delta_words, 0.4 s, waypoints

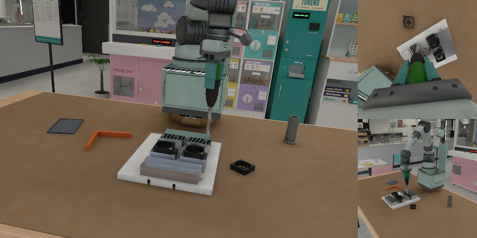R 111 172 827, 0 100 1, -52 1 -86, 37. Camera 428, 2 33 94, 100 -7 0

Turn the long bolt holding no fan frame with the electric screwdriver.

R left 1 down 1 tipaway 0 close 37
